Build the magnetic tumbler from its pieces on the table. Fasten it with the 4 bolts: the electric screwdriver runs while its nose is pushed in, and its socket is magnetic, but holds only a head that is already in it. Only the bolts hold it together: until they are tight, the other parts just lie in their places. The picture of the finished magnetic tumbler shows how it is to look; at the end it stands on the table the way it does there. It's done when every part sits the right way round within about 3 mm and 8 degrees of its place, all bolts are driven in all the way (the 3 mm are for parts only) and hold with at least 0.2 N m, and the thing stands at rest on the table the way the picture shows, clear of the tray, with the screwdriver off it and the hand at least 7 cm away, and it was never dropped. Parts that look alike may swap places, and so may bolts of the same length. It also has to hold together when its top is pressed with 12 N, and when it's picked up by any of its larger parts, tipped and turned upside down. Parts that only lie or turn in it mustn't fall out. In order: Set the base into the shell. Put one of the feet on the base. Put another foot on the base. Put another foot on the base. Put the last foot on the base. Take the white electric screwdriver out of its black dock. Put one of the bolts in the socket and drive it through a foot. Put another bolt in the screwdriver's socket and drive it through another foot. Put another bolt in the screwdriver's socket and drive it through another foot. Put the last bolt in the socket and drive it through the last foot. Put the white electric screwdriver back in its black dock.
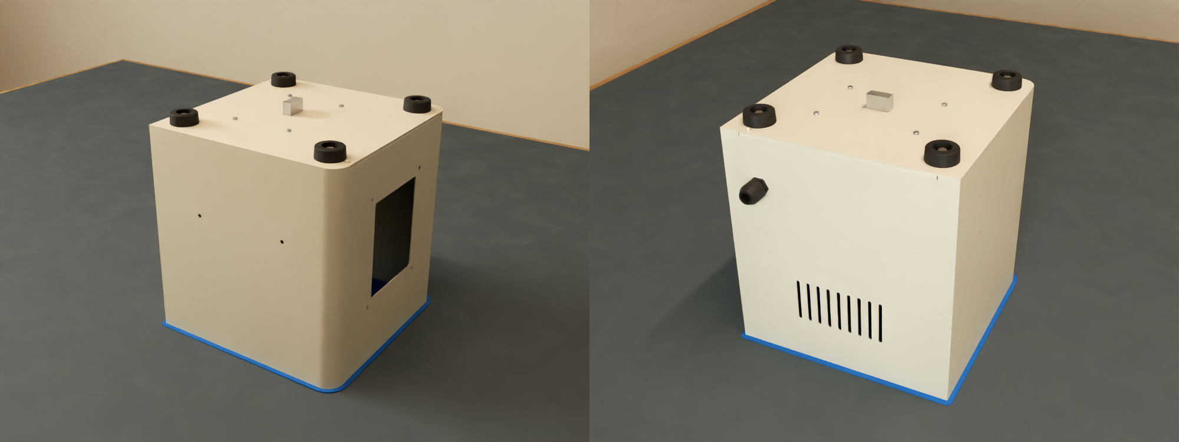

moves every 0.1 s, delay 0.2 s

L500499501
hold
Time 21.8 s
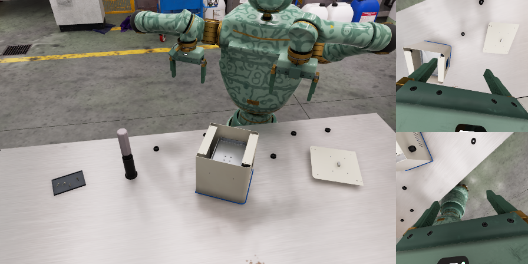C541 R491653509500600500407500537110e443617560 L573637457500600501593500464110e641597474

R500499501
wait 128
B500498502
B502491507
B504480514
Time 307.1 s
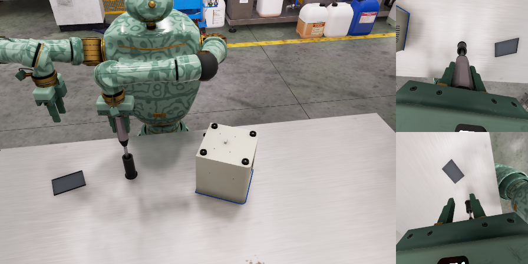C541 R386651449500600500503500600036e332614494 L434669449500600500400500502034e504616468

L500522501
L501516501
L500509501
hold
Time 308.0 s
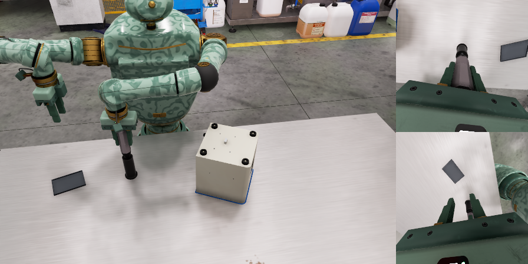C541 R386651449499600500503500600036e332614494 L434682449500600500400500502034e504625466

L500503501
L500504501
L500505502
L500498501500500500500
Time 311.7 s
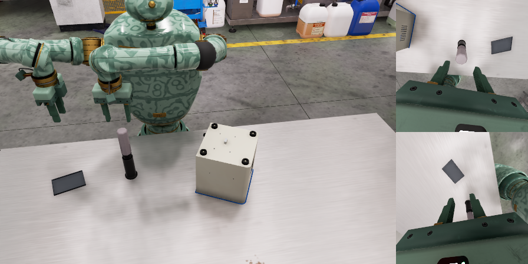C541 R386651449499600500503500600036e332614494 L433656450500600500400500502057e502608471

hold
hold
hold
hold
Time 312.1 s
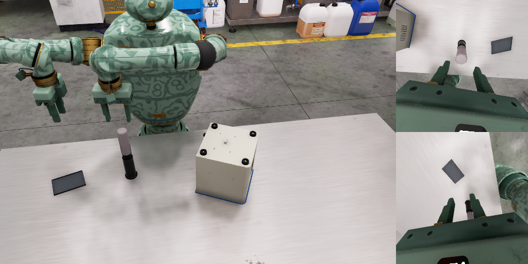C541 R386651449499600500503500600036e332614494 L434656450500600500400500502057e502608471

hold
hold
hold
hold
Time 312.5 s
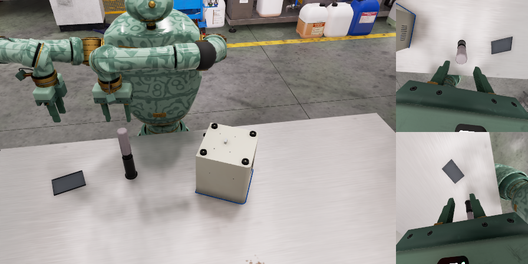C541 R386651449499600500503500600036e332614494 L434656450500600500400500502057e502608471

done
